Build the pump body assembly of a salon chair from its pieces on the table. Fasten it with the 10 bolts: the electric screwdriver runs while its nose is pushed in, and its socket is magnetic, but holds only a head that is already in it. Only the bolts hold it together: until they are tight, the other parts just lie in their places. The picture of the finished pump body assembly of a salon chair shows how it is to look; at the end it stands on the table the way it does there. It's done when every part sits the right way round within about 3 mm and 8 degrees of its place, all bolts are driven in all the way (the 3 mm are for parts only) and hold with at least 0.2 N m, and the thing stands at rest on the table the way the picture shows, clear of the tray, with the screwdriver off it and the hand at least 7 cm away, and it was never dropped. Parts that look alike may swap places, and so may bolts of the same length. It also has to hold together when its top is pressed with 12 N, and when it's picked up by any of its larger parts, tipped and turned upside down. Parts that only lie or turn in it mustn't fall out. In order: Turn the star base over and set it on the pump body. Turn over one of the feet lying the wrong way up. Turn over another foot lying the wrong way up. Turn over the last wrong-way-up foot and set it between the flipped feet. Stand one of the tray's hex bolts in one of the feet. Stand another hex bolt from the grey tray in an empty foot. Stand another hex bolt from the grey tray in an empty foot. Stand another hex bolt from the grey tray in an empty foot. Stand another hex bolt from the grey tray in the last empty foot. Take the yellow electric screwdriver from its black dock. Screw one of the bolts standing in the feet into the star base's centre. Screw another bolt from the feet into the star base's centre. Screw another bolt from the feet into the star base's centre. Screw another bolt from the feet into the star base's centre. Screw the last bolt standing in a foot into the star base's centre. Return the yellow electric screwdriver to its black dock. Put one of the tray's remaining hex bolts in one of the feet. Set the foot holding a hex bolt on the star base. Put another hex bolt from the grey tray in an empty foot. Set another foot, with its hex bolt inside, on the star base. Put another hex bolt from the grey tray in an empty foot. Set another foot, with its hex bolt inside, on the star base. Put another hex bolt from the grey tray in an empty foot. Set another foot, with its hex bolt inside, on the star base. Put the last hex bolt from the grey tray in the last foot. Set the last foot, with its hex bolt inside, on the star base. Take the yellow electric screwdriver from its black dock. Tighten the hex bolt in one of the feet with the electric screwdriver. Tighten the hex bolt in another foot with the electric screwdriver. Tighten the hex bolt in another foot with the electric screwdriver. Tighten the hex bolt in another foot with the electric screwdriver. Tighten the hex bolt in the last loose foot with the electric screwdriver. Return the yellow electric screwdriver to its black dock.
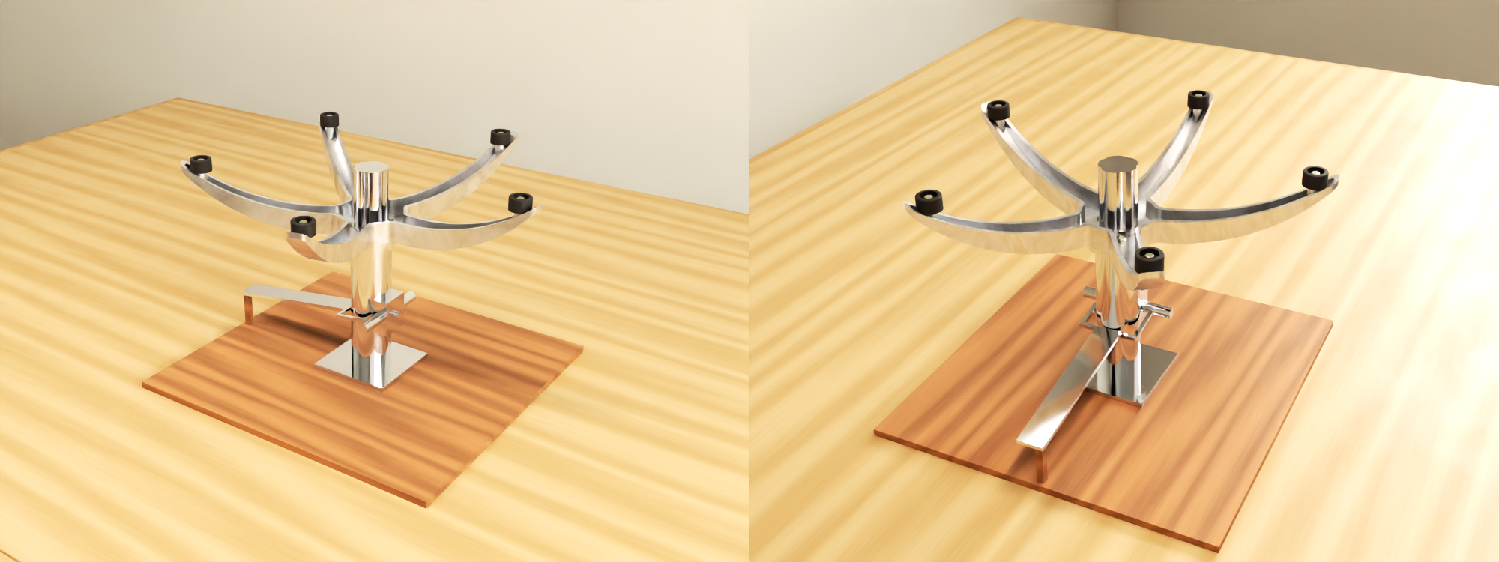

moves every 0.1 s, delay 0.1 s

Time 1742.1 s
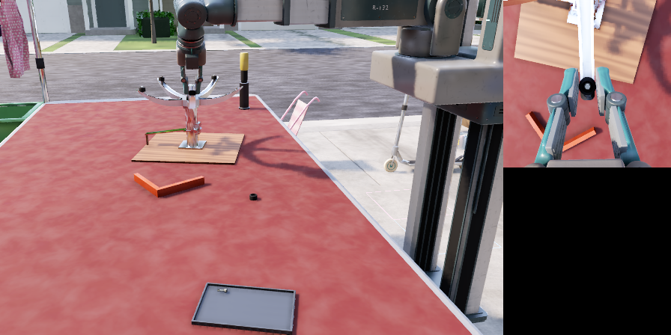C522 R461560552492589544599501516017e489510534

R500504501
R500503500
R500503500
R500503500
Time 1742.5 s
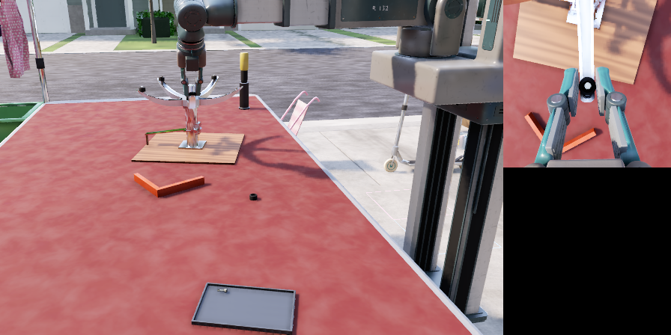C522 R461561552492589544599501516017e489512534

R500503501
R500500500
hold
hold
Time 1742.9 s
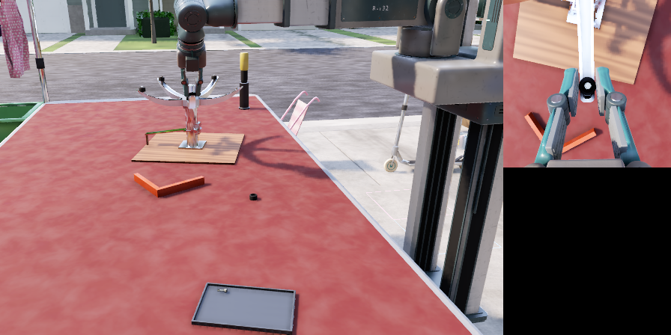C522 R461561552492589544599501516017e489512534

hold
hold
hold
hold
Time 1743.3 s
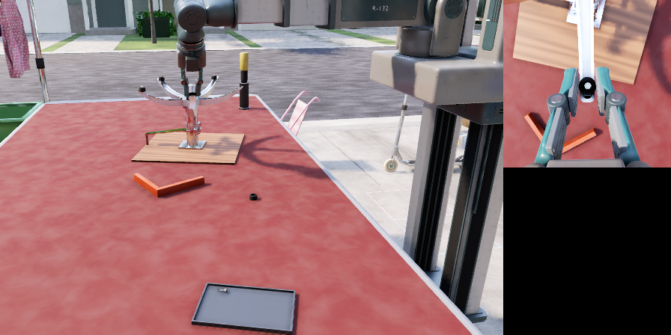C522 R461561552492589544599501516017e489512534

hold
hold
hold
hold
hold
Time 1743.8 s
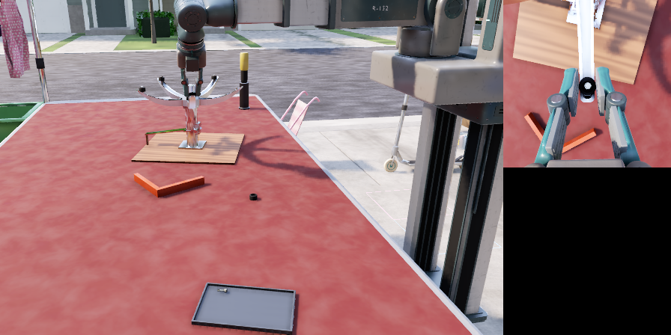C522 R461561552492589544599501516017e489512534

hold
hold
hold
hold
hold
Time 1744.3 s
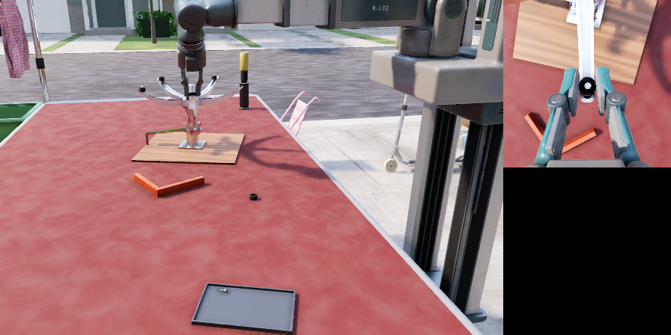C522 R461561552492589544599501516017e489512534

hold
hold
hold
hold
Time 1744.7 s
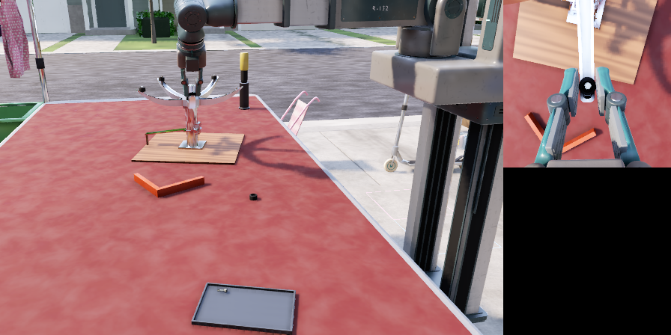C522 R461561552492589544599501516017e489512534

hold
hold
hold
hold
